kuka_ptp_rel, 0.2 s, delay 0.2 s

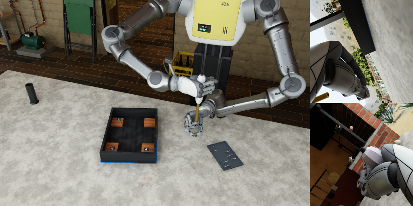R joints 61 44 -82 99 24 28 132, 557 81 337, -59 81 4, 81 59 4, 0, tips 23 65 114, 22 44 69, 6 43 69, -11 40 64. L joints 39 33 -88 97 -50 -58 32, 607 29 76, 93 25 -26, -27 96 -4, 0, tips 19 -45 122, 20 -57 123, 7 -48 71, -11 -45 62. Torso joints 756. Base. Camera 1455 127 863, -77 -25 -59, -32 95 0

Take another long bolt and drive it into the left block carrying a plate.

L: GRIP(0.6)
